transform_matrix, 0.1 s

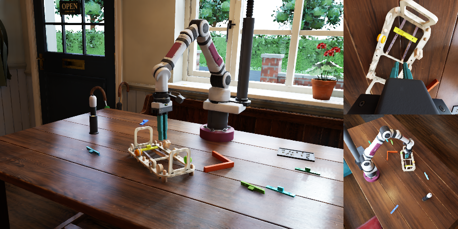R 419 -69 102, 3 7 -100, -99 15 -2, 12. Camera 1375 488 471, -85 -46 -24, -49 87 3
matrix: -0.150 -0.988 0.032 0.419 -0.986 0.152 0.073 -0.069 -0.078 -0.021 -0.997 0.102; gripper: 0.012

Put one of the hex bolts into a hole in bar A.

matrix: 0.015 -0.999 0.028 0.424 -0.997 -0.013 0.082 -0.034 -0.082 -0.029 -0.996 0.101
